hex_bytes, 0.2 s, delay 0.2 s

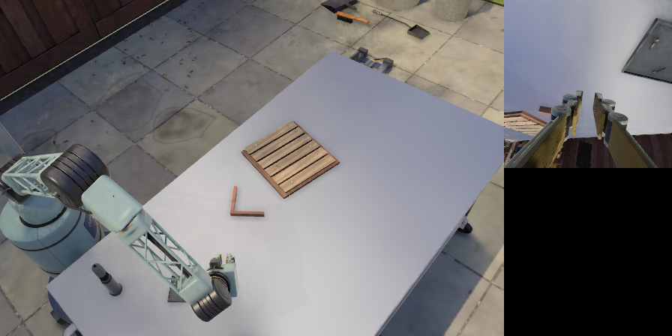R -237 1339 670, -3 71 70, -100 1 -6, 22. Base. Camera 1404, -8 78 62, 99 10 0

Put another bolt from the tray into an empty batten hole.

95690E67E7FF6CF804DFF800800800
